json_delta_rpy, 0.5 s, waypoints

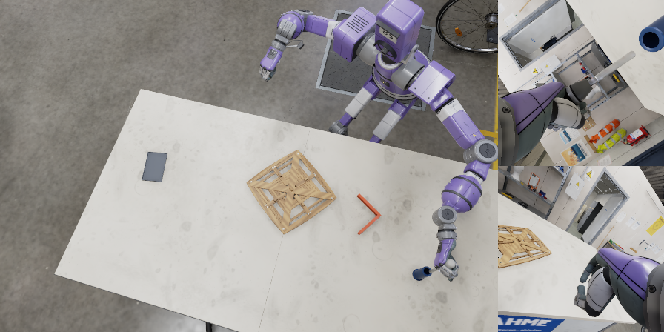R 439 -351 252, 25 5 -97, 95 17 26, 0, tips 17 37 107, 18 58 108, 6 43 74, -10 41 66. L 572 719 261, 17 98 -4, -98 17 4, 0, tips 35 -64 102, 20 -39 67, 5 -38 66, -10 -35 60. Base. Camera 1191 378 1689, -25 -31 -92, -72 69 -3

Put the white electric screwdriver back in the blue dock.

{"right": {"position": {"x": 0.1, "y": -0.3, "z": -0.1}, "rotation": {"roll": 0.5, "pitch": 0.0, "yaw": 0.0}, "thumb": {"thumb_x": -0.4, "thumb_y": 0.4, "thumb_z": -0.1}, "index": {"index_x": -0.1, "index_y": -0.8, "index_z": -0.1}, "middle": {"middle_x": -0.2, "middle_y": 0.3, "middle_z": -0.3}, "ring": {"ring_x": 0.0, "ring_y": -0.2, "ring_z": -0.6}}, "left": {"position": {"x": -3.2, "y": -3.5, "z": -15.7}, "rotation": {"roll": -0.2, "pitch": 0.2, "yaw": -0.7}, "thumb": {"thumb_x": -0.9, "thumb_y": 0.0, "thumb_z": 0.2}, "index": {"index_x": 1.3, "index_y": -8.2, "index_z": -9.8}, "middle": {"middle_x": -0.5, "middle_y": -7.9, "middle_z": -6.2}, "ring": {"ring_x": -0.3, "ring_y": -8.0, "ring_z": -6.0}}, "base": {"forward": 0.2, "left": -0.4, "turn_left": 0.0}}
